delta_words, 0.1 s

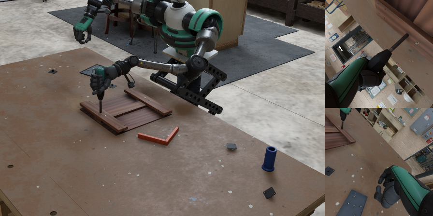R -360 777 2140, 1 100 -1, -57 0 -82, 0, tips 18 36 106, 19 58 108, 6 43 74, -10 40 66, -21 39 59. L -235 785 1615, -21 14 -97, 94 -24 -24, 0, tips 37 -65 101, 20 -35 72, 5 -33 72, -9 -28 69, -21 -28 68. Base. Camera 1714, 2 47 88, 100 -5 0

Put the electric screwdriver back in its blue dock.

R near 1t500500500i500499500m500500500r500500500l500500500 L right 2 down 5 near 4 tipaway 2 tipleft 1t497495498i502493481m499491483r498487480l499489480 B500500500
